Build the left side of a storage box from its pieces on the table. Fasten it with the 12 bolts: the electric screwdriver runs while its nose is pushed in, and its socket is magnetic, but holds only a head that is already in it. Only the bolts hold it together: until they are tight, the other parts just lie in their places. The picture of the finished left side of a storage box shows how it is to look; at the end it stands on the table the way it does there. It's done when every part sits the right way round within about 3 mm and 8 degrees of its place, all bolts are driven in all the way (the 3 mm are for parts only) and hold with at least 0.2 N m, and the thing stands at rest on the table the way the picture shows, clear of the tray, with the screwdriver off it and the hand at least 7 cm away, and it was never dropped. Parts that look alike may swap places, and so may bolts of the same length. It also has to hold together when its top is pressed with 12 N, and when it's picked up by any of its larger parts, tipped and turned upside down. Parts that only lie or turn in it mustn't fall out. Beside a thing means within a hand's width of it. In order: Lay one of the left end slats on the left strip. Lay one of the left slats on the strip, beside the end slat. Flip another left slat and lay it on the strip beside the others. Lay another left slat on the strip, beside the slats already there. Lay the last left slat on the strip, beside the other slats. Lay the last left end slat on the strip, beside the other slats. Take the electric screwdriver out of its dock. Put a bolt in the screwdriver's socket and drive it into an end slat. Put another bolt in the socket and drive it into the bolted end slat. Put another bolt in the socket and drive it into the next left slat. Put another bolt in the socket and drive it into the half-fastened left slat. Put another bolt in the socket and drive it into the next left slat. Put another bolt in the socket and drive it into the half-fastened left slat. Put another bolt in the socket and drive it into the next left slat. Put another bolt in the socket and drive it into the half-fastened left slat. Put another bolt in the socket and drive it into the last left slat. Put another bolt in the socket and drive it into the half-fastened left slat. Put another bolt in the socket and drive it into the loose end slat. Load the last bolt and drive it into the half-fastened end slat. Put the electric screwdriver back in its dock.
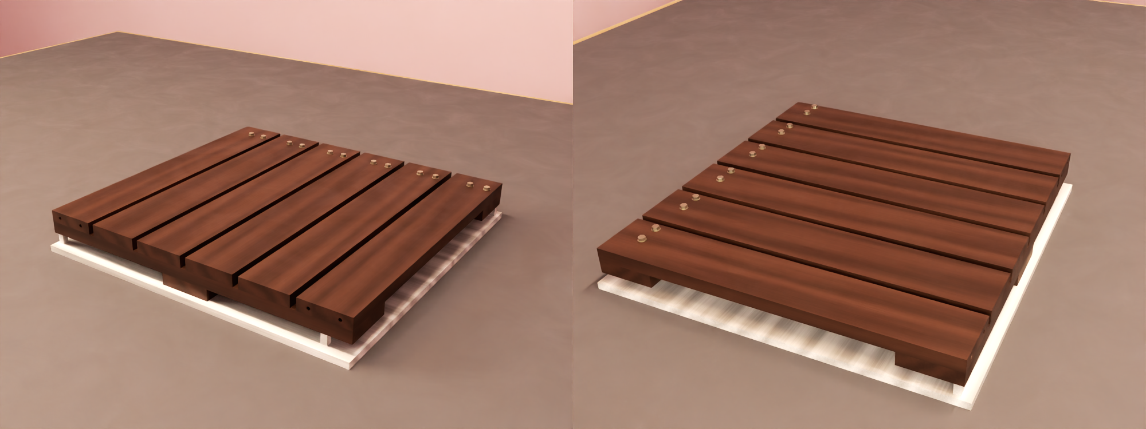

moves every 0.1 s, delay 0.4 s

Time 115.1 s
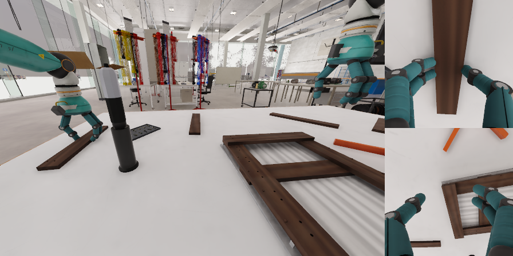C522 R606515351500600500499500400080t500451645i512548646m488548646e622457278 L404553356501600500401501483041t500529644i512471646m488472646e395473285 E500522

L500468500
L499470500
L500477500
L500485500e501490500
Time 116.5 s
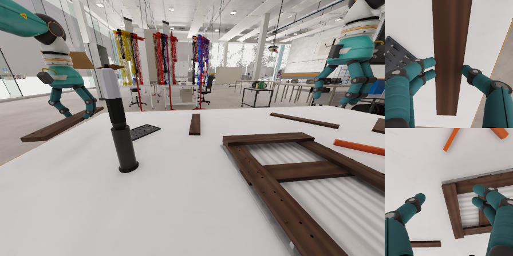C522 R606515351500600500499500400080t500451645i512548646m488548646e622458278 L405532355502600501402502483040t500529644i512471646m488471646e392462282 E500522

L500480500
L500472500
L500463500
L500458499
L499457499
L499457500
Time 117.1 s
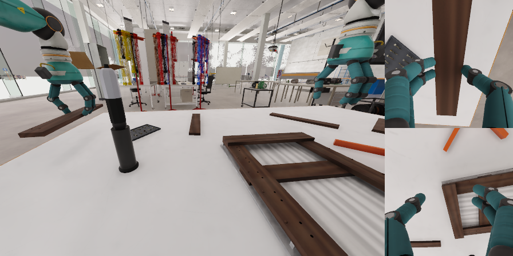C522 R606515351500600500499500400080t500451645i512548646m488548646e622458278 L405527355502600501401502483040t500529644i512471646m488471646e392460282 E500522

L500457500
L501457500
L501461500
L502467500
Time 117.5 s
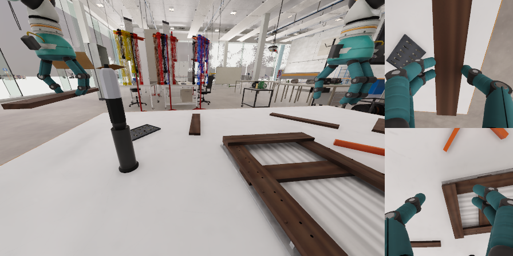C522 R606515351500600500499500400080t500451645i512548646m488548646e622458278 L404510355502600501402502483040t500529644i512471646m488471646e393453281 E500522

L501476500
L500484500
L500492500
hold
